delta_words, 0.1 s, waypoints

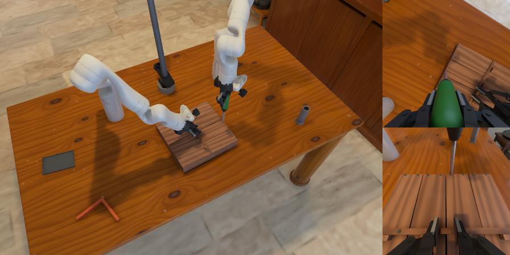R 29 1116 785, 55 77 32, 50 0 -87, 28. L 161 978 848, 3 100 0, -55 2 -84, 37. Camera 1966, 0 82 58, 100 -1 0

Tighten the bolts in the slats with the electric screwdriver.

R right 1 down 1 near 1 tipaway 0 L right 1 up 2 away 1 tipaway 0 close 37
